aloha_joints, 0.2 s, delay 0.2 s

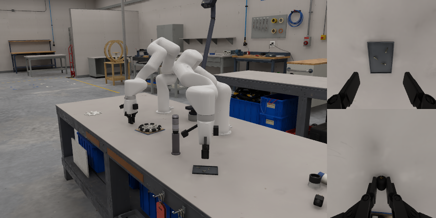R joints 97 27 -72 143 46 37 60, 423 -192 793, 1 0 -100, -95 -31 0, 20. L joints 17 54 -72 102 56 69 -115, 494 676 852, -1 -1 -100, -68 -74 1, 88. Camera 1299 1582 1344, -53 -82 -24, -84 55 -2
[0.298, 0.950, -1.257, 1.781, 0.972, 1.202, -2.006, 0.99, 1.688, 0.471, -1.250, 2.500, 0.798, 0.637, 1.048, 0.23]

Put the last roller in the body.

[0.298, 0.950, -1.257, 1.781, 0.972, 1.202, -2.006, 0.99, 1.910, 0.430, -1.474, 2.523, 0.710, 0.671, 1.143, 0.00]
